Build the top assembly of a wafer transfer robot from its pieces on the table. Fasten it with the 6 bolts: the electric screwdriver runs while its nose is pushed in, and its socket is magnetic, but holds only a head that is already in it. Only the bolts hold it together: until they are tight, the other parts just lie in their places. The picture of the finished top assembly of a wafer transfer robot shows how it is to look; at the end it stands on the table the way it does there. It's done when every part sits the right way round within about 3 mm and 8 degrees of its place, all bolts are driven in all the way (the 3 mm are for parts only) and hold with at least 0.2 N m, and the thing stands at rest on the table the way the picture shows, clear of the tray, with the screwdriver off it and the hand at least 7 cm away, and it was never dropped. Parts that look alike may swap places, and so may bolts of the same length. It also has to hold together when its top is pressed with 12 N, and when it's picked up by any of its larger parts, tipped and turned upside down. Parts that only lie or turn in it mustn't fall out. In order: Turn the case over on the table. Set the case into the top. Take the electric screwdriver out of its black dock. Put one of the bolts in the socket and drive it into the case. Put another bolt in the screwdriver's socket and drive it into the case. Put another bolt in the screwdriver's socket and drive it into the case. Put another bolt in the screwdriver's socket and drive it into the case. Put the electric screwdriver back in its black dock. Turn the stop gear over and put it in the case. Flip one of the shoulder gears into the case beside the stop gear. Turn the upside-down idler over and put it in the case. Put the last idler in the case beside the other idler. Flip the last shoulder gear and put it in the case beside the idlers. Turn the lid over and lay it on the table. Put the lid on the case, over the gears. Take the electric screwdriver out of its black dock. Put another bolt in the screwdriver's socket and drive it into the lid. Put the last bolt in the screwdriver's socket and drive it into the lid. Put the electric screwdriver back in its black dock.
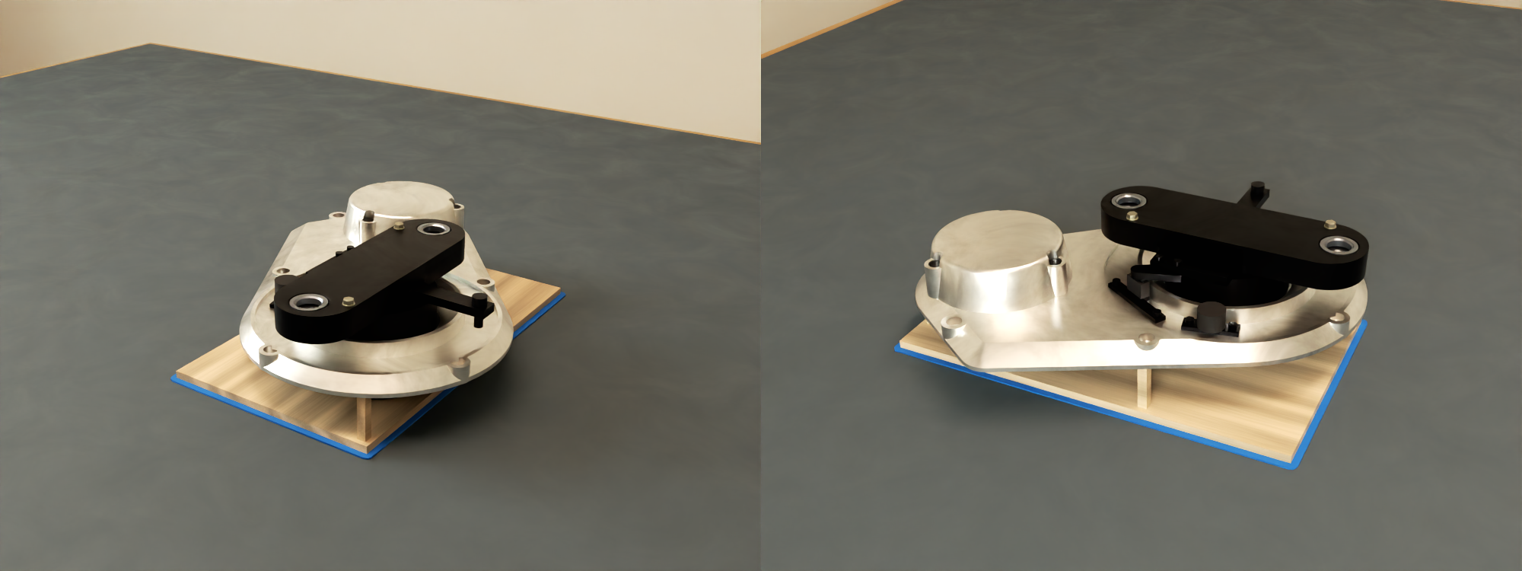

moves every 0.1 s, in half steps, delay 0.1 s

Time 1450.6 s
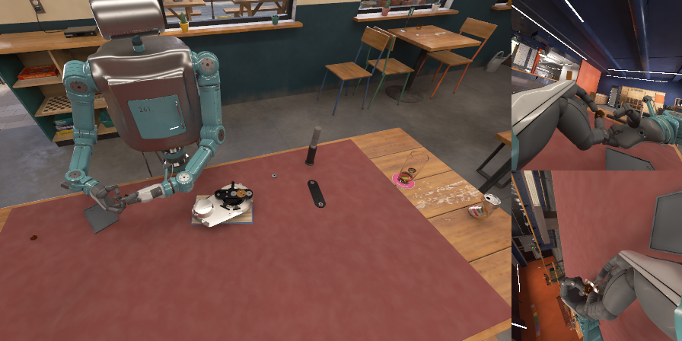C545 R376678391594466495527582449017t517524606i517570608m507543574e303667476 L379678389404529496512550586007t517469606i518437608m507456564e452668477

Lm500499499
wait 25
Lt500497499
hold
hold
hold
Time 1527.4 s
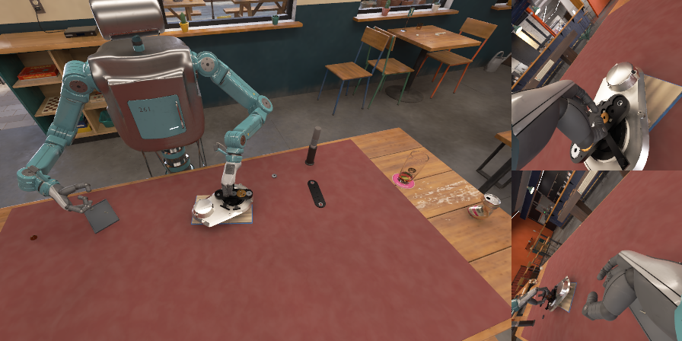C545 R351672388593511534525548416017t517524606i517570608m507543574e288658465 L474691408499600497514503599002t518465606i518441608m507456570e507647500

Lt500511501m500500502
Li499493500m499500504
Lt499503500
hold
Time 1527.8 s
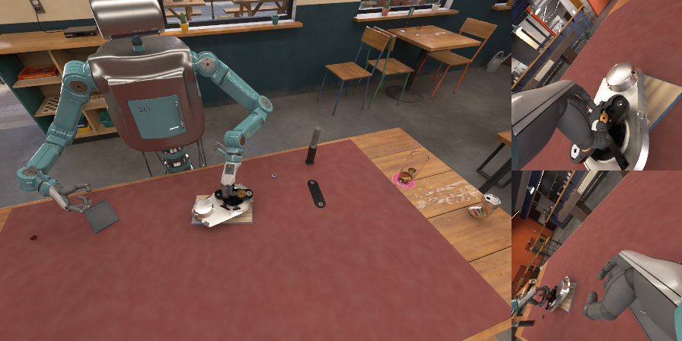C545 R351672388593511534525548416017t517524606i517570608m507543574e288658465 L474691408499600497514503599017t517476607i517431608m506456573e507647500

Lm500500501
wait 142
L500488500
L500474500
L500464500
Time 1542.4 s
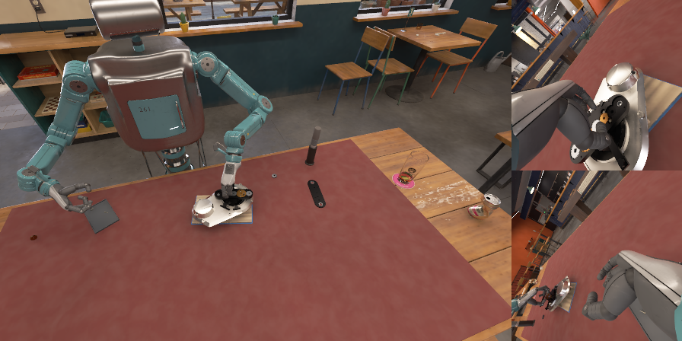C545 R351673388593511534525548416017t517524606i517570608m507543574e288658465 L474690408499600497514503599018t517476606i517430608m506456574e507647500

L500464502
L500476500
L500490500
hold
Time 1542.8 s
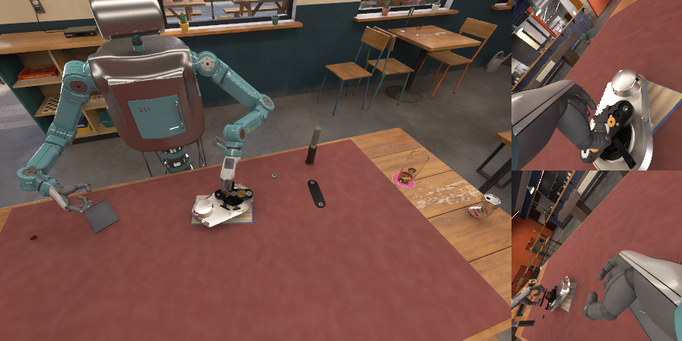C545 R351672388593511534525548416017t517524606i517570608m507543574e288658465 L474684409500600497514503599018t517476606i517430608m506456574e509645499

hold
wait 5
B500498500
B500488500
B500474500
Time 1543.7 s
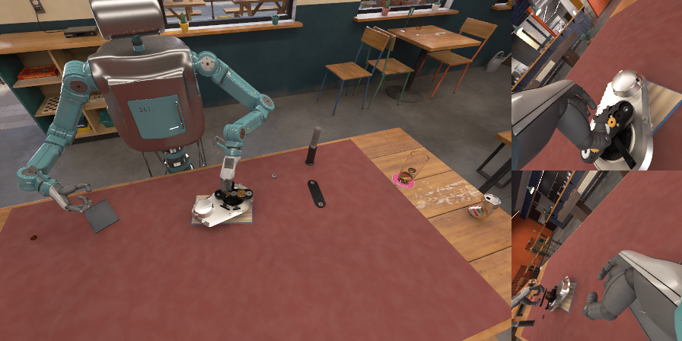C545 R351672388593511534525548416017t517524606i517570608m507543574e288658465 L474683408499600497514503599018t517476606i517430608m506456574e508645499

B500464500
B500466499
B500478499
hold
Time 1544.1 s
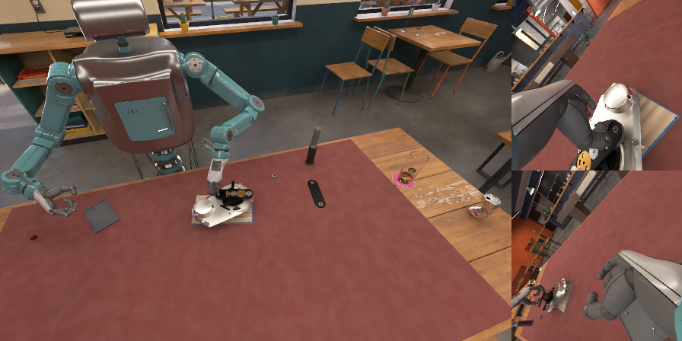C545 R338673384594511534525548416017t517524606i517570608m507543574e275658461 L460683404500600497515503599018t517476606i517430608m506456574e496645495

hold
hold
hold
L498500500
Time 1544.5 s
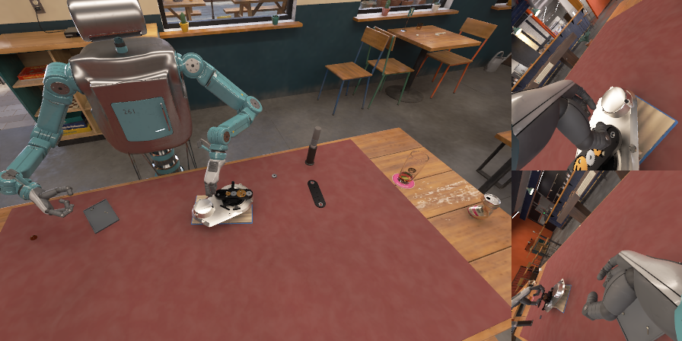C545 R337672384593511534525548416017t517524606i517570608m507543574e274658461 L459683404499600497515503599018t517476606i517430608m506456574e494645494

hold
hold
hold
hold
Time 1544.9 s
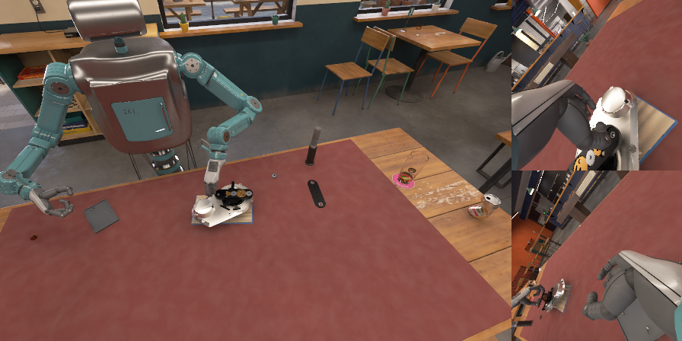C545 R337672384594511534525548416017t517524606i517570608m507543574e274658461 L459683404499600497515503599018t517476606i517430608m506456574e494645494

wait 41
R498500500i500499500
R488506495496498504500 L506494503
R477512492491494507500t500501501i500498500 L510488503
R469512489485488511500t500502500i500498499 L518482506
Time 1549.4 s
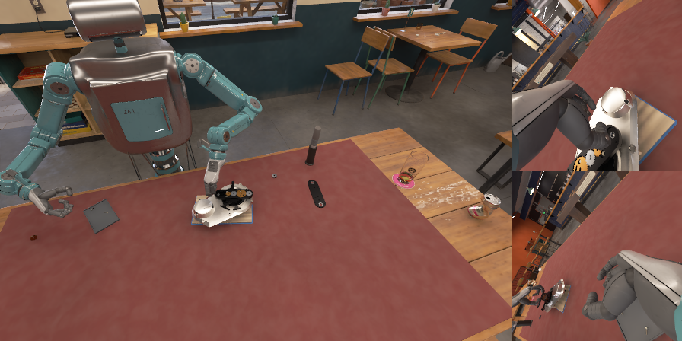C545 R336673384593512534525547415017t517524606i517569608m507543574e274658460 L459683404499600497515503599018t517476606i517430608m506456574e494645494

R465512487479484514500t500504499i501496498m500500497 L522480506
R463512485476482518500t500505498i501495498 L528476506
R463512485474480520500t500503499i500497499m500500497 L532472507500498500500
R461514487474480522500t500504499i500497499m500500497 L538474503498492504500
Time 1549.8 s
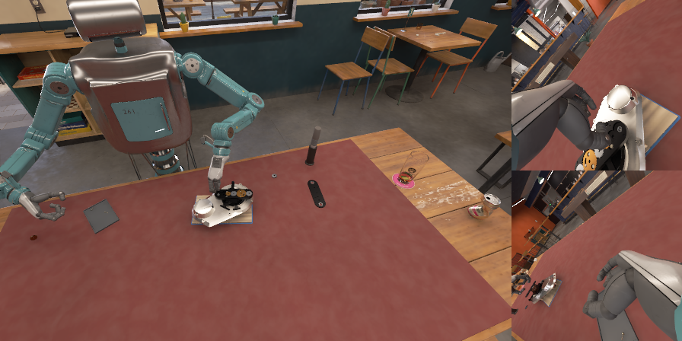C545 R328676381587526541530538412012t517528605i518565606m507543572e272656455 L464679405499600497515503599018t517476606i517430608m506456574e497641496

R461516487472480522500t500502500i500499500m500500497 L542482498496486506500
R461516487472480520500t500502500i500498500m500500497 L545490496496484506500
R461516485474480520500t500498502i499502502m500500505 L547494496497482506500
R461516485474480522500 L546494498495482508500
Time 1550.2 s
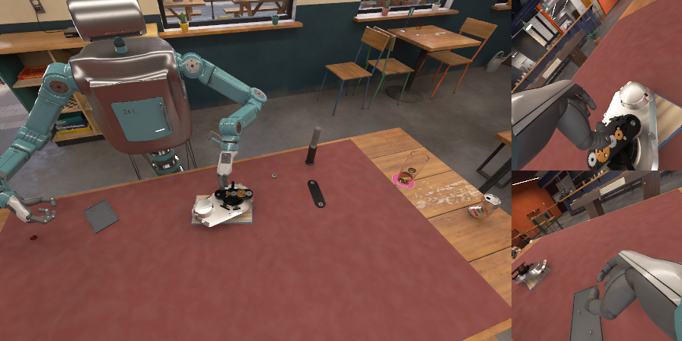C545 R319680379576547545538525411007t517531605i518563606m507543568e269652450 L472675405497600495506505600018t517476606i517430608m506456574e500637500

R461516485474480522500t501499501i500501501 L546496502495480508500
R463514487472480520500 L548498506497480506500
R463514487472480520500t500501500i500498500 L550498506497480506500
R463516487474480520500t500502499i500498499 L551498510497482506500
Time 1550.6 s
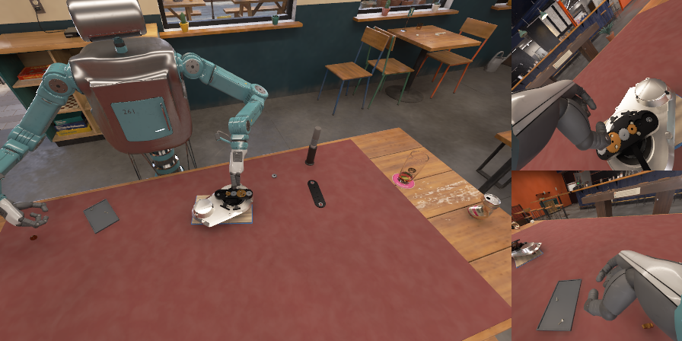C545 R311684375560566544548514414009t518530606i518565608m507543574e268649446 L482674406492599491492508599018t517476606i517430608m506456574e502634504

R463518489474480522500t500504499i500496499m500500497 L551500514497482506500
R465518491474480522500t501505498i501495498 L553502517498480504500
R465518491472480520500t500503499i500497499m500500497 L553504519498480504500
R463518491472480520500t500503499i500497499m500500497 L553504519498480504500
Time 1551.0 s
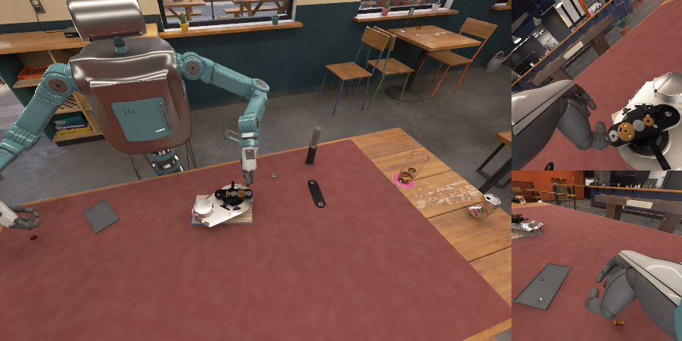C545 R302689373543582537559505420004t518533605i518561607m507543572e266647444 L493673408490599488478509597018t517476606i517430608m506456574e503630509

R463518491474480520500t500502500m500500497 L552502521498482504500
R463518491474480522500t500497502i500502502m500500502 L550502522498482504500
R465520491474480522500i499503502m500499504 L548504524500484504500
R465522491474480520500 L544504524500484502500
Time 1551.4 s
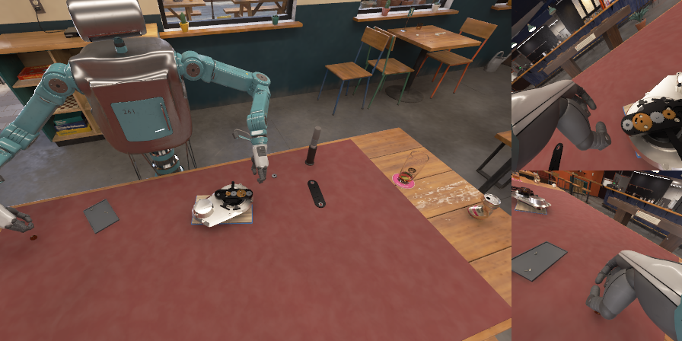C545 R294693370526593525570500429000t518536605i518559606m507543569e265645444 L504674412488598485464510593018t517476606i517430608m506456574e505625515

R467524491472482520500m500500502 L538502523500486502500
R469522491474482520500m500501501 L530502521500488502500
R473520492478484518500 L525502518500490502500
R476518494483488513500m499501501 L517502513500492502500
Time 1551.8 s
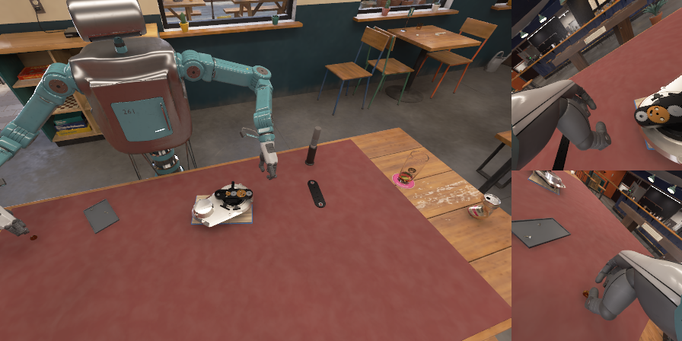C545 R286698368510599509580497440005t518532607i518562608m507543573e264645446 L512674417488598483455509589018t517476606i517430608m506456574e506620519

R482518496487492509500 L513502511
R490512499494494505500 L507500507500498500500
hold
R500502500500500500500
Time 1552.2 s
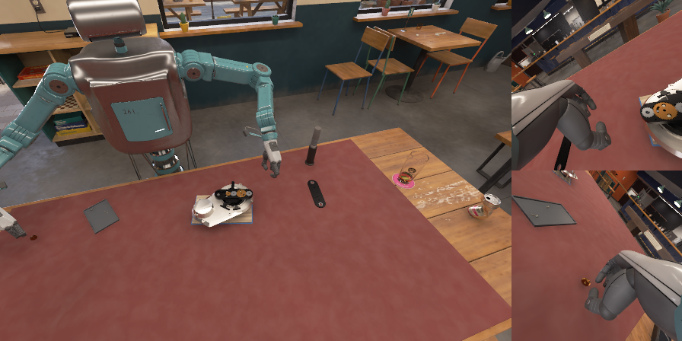C545 R282701366502600499584498446005t518532607i518562608m506543574e264646447 L515675420488598483451509587018t517476606i517430608m506456574e506618521

hold
R500500500
hold
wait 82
R506502499500504500500
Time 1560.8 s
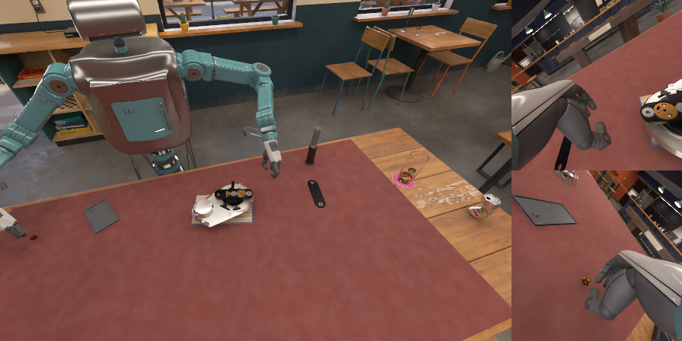C545 R282702366502600499584498446006t518532607i518562608m506543574e264646447 L515675420488598483451509587018t517476606i517430608m506456574e506618521

R518508496500514500500
R527518494500520500500
R525530494500516500500
R518536496500510500500
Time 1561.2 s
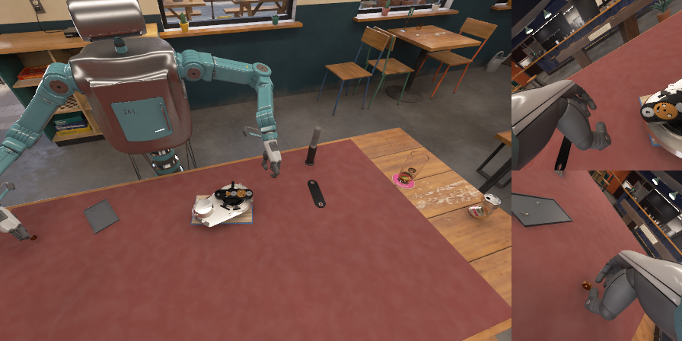C545 R286704366502600499578498438006t518532607i518562608m506543574e265648448 L515675420488598483451509587018t517476606i517430608m506456574e506618521

R508532499500506500500
R502524500
R500512500
R500504500
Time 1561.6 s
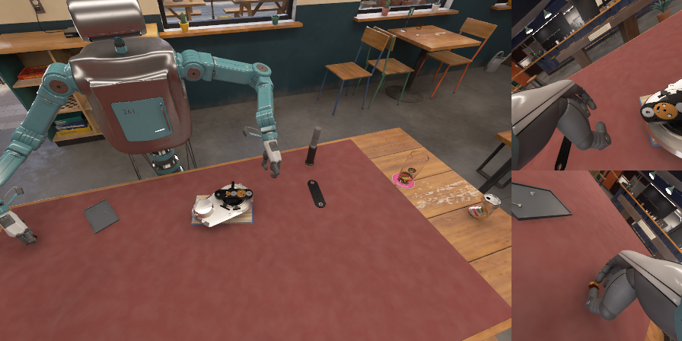C545 R287710365502600500576498435006t518532607i518562608m506543574e268651448 L515675420488598483451509587018t517476606i517430608m506456574e506618521

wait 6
Rt500501500
R498500502t500502499i500499499
R494500503t500504498i501497498m500500499
R494500505t500505498i501495498m500500497
R494502505t500505498i501495498
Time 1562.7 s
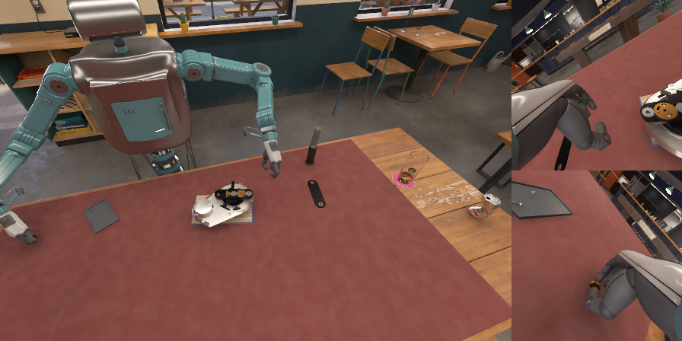C545 R287710366502600499576498435003t518534606i518561607m506543574e268651449 L515675420488598483451509587018t517476606i517430608m506456574e506618521

R496500504m500500497
R496500504
R498502504i500499500m500500498
R498504502t500498501i500501501m500500501
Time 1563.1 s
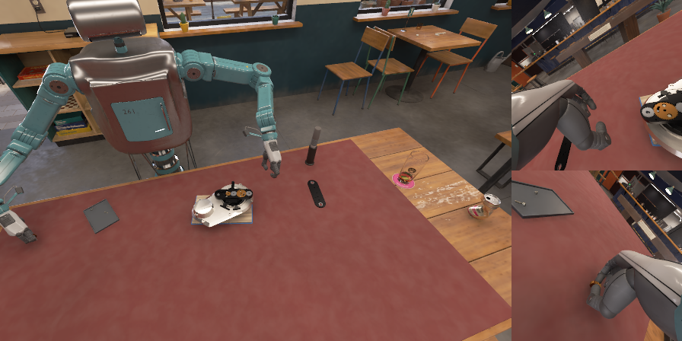C545 R286711367502600499576498435000t518538604i519557605m506543570e268651450 L515675420488598483451509587018t517476606i517430608m506456574e506618521

R498504502t500493502i499506502m500499503
R500504502t500494503i499504502
R500504502t500492501i499507501m500500502
R498504502t499496501i499502501m500501502
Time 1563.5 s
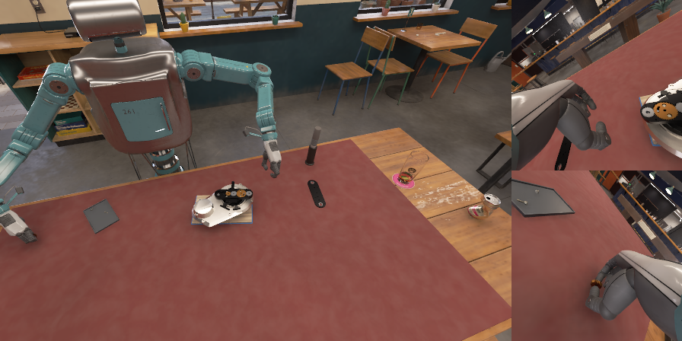C545 R285711367502600499576498435003t518533606i518561607m506543572e268651450 L515675420488598483451509587018t517476606i517430608m506456574e506618521

Rt499495500i499506500
Rt500498500i500501500
R500502500t500495501i500505500
R498502502t500497500
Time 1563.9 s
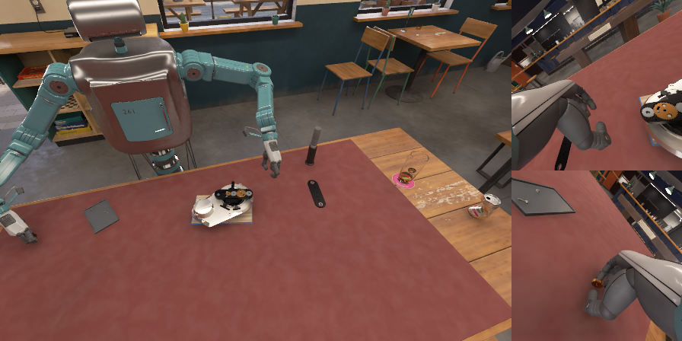C545 R285712367502600499576498435011t517528606i517566608m506543574e268651450 L515675420488598483451509587018t517476606i517430608m506456574e506618521

Ri499503500
Ri499500500
Rt499497500i499502500
hold
hold
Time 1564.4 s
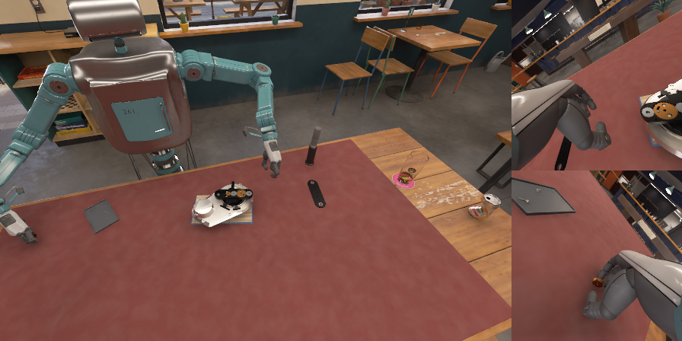C545 R285712367502600499576498435016t517525606i517569608m506543574e268651450 L515675420488598483451509587018t517476606i517430608m506456574e506618521

hold
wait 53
R500494500t500501500
R498478502
R498460502i500499500
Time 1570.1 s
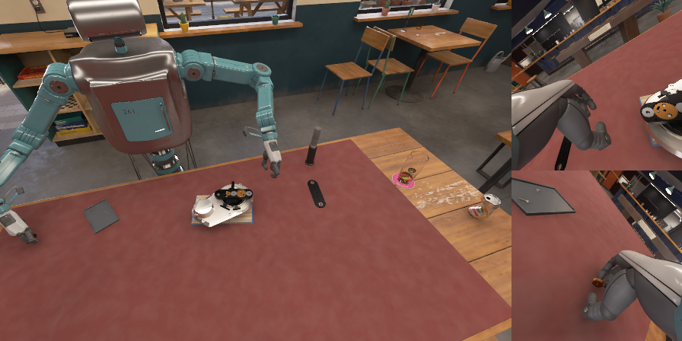C545 R285712367502600499576498435019t516523607i517571608m506544574e268651450 L515675420488598483451509587018t517476606i517430608m506456574e506618521

R496446502
R498446504
R498460502
R498478500
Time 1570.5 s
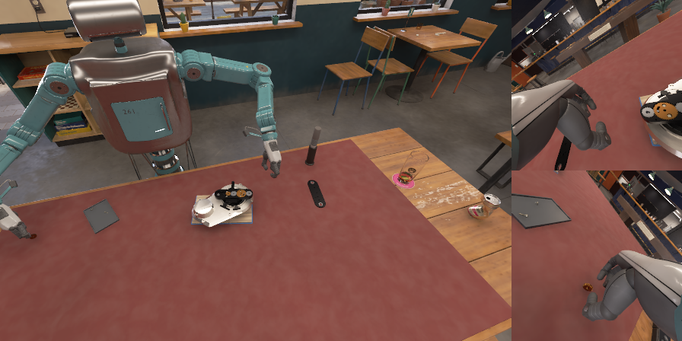C545 R284702368502600499576498435018t517523607i517570608m506544574e264647452 L515675420488598483451509587018t517476606i517430608m506456574e506618521

R498490500
hold
hold
hold
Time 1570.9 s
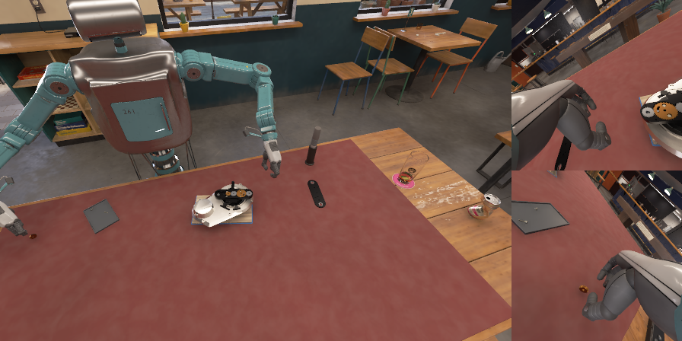C545 R284699368502600499576498435018t517523607i517570608m506544574e263646452 L515675420488598483451509587018t517476606i517430608m506456574e506618521

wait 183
R502502498t500501500i500499500
R504508496498498500500t500502499i500497499m500500499
R504512494498496500500t501505499i501495498m500500497
R506516497500496500500t501506498i501494497
R506518497500496500500t501504499i501496499m500500497
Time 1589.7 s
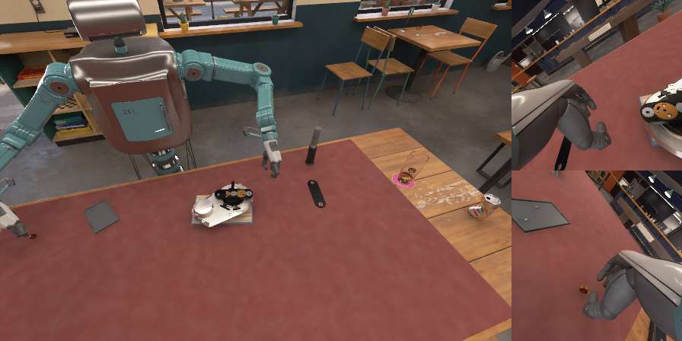C545 R285700367502600499577498437014t517526606i517566607m506544572e263647452 L515675420488598483451509587018t517476606i517430608m506456574e506618521

R506518497500496500500t500503499i500497499m500500497
R504518496t500503500i500497500m500500497
R502518498500498500500t500503500i500497500m500500497
R500518500t500503500i500497500m500500497
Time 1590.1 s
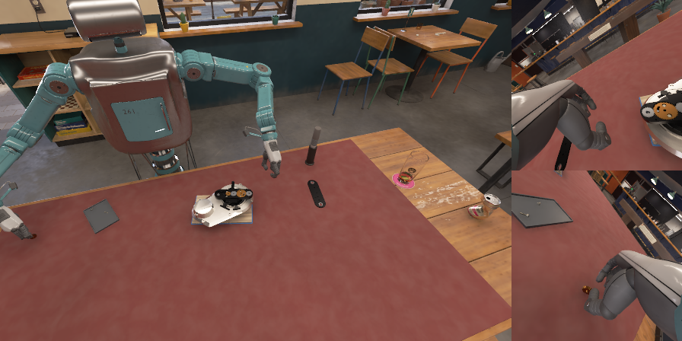C545 R286705367502600499579498438007t517531605i518562606m506544568e265648450 L515675420488598483451509587018t517476606i517430608m506456574e506618521

R500516500t501503500i501496500m500500497
R500514500t501503499m500500497
R500512500t501503499i501497500
Rt500498502i499503502m500500506
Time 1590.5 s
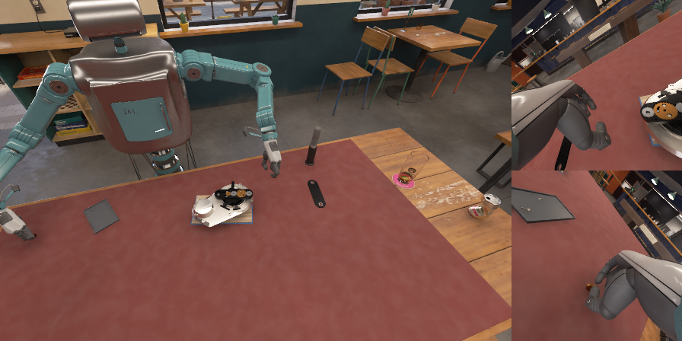C545 R286708367502600499579498439001t518535605i519558606m506544565e266649449 L515675420488598483451509587018t517476606i517430608m506456574e506618521

R500504500
Rt499497502m500500506
Rm500500505
Rm500500502
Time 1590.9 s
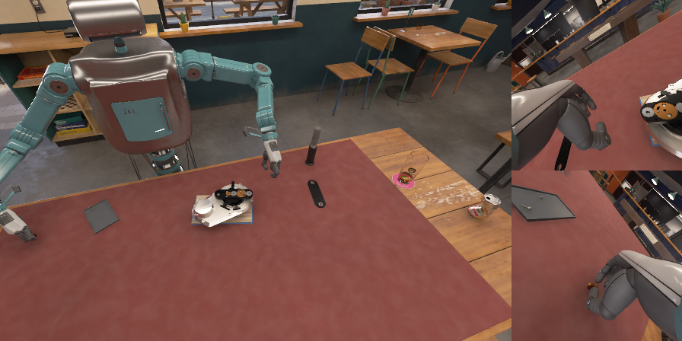C545 R286708367502600499579498439005t518533607i518561608m506543571e267650449 L515675420488598483451509587018t517476606i517430608m506456574e506618521

Rm500500502
Rm500501502
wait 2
Rt500502500i500498500
R500500502t500502499i500498499m500500499
R496500504t501504498i501496498m500500497
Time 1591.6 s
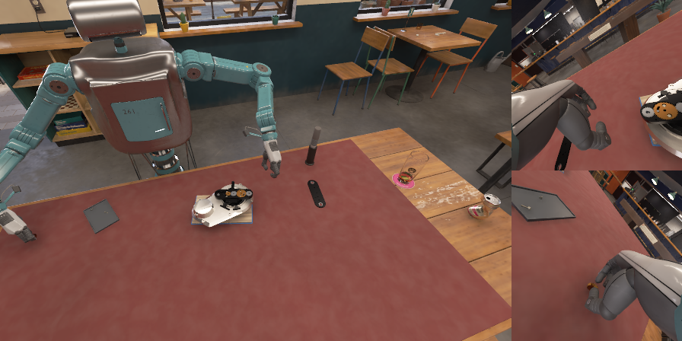C545 R286708367502600499579498439004t517533607i518561608m506544574e267650449 L515675420488598483451509587018t517476606i517430608m506456574e506618521

R494500503t501505497i501495497
R494500503i501496498m500500497
R496500504t500503499m500500497
R496498504t499497502i499503502m500500502
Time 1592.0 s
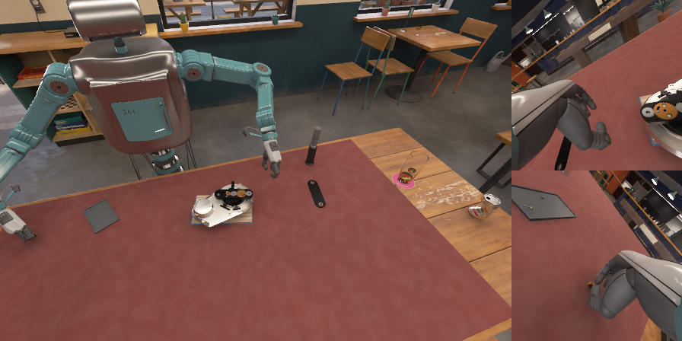C545 R285708367502600499579498439000t518538604i519556605m506544571e266649450 L515675420488598483451509587018t517476606i517430608m506456574e506618521

R496498504m500500502
R496500502t500495502i499505502
R498504502t500496501m500500502
R500508500
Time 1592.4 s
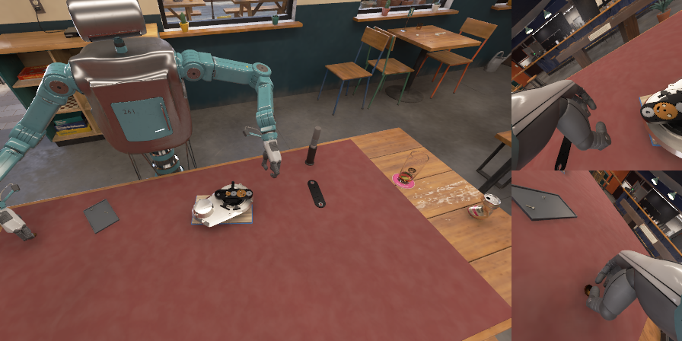C545 R284708368502600499579498439003t518534606i518560607m506544572e266649451 L515675420488598483451509587018t517476606i517430608m506456574e506618521

R500510502t500497500i500503500
R498508500i500502500
R498506500t500496500i499504500
R500506500t500498500i499502500
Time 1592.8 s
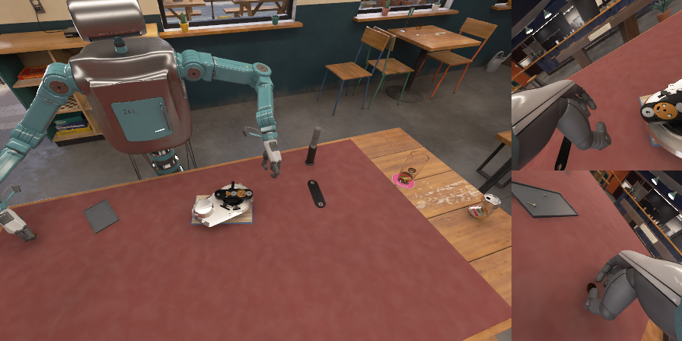C545 R284710368502600499579498439007t518531606i518563608m506544574e267650450 L515675420488598483451509587018t517476606i517430608m506456574e506618521

R500506502t499496500i499504500
R498506502t500498500i500502500
Rt500496500i500504500
R500504500t500498500i500502500
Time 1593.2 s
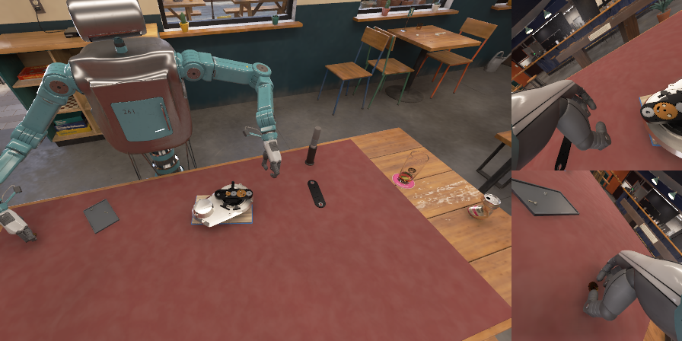C545 R283711368502600499579498439013t517528606i517567608m506544574e267650450 L515675420488598483451509587018t517476606i517430608m506456574e506618521

R500504502t499496500i499504500
hold
hold
hold
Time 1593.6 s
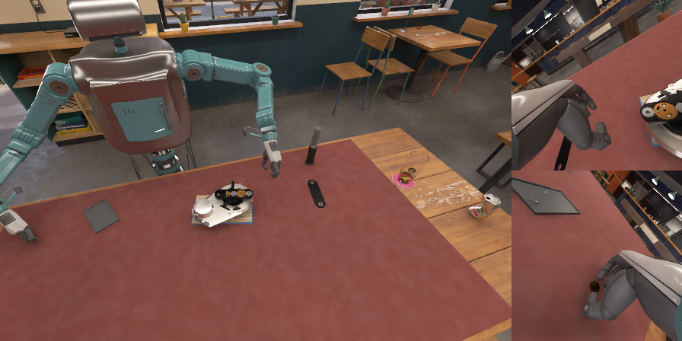C545 R283712369502600499579498439019t516524606i517571608m506544574e267650451 L515675420488598483451509587018t517476606i517430608m506456574e506618521

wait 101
Ri500499500
hold
R498502500502500500500
hold
R500500500
hold
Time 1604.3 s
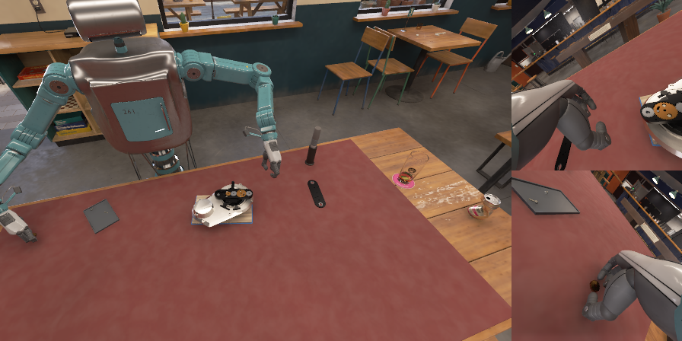C545 R283712369502600500579498439018t516523606i517570608m506544574e267650450 L515675419488598483451509587018t517476606i517430608m506456574e506618521

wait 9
R500502500
hold
R500502500t500502500i500498500
R500502500i500498499
Rt501504499i501496498m500500497
